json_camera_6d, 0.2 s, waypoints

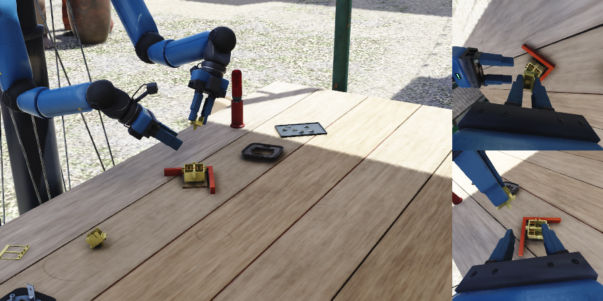R -138 -28 1660, 77 49 41, 27 34 -90, 56. L -75 -87 1700, -29 95 -7, 86 29 41, 21. Base. Camera 740, -2 -92 -39
{"right": {"position": [-0.138, -0.028, 1.660], "rotation": [0.583, -0.803, -0.126, 0.268, 0.337, -0.902], "gripper": 0.056}, "left": {"position": [-0.075, -0.087, 1.700], "rotation": [-0.413, -0.061, 0.909, 0.863, 0.294, 0.411], "gripper": 0.021}, "base": [0.000, 0.000, 0.000]}

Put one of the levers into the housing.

{"right": {"position": [-0.152, 0.006, 1.650], "rotation": [0.727, -0.651, -0.218, 0.075, 0.391, -0.917], "gripper": 0.056}, "left": {"position": [-0.086, -0.055, 1.682], "rotation": [-0.262, -0.172, 0.950, 0.948, 0.141, 0.286], "gripper": 0.000}, "base": [0.000, 0.000, 0.000]}
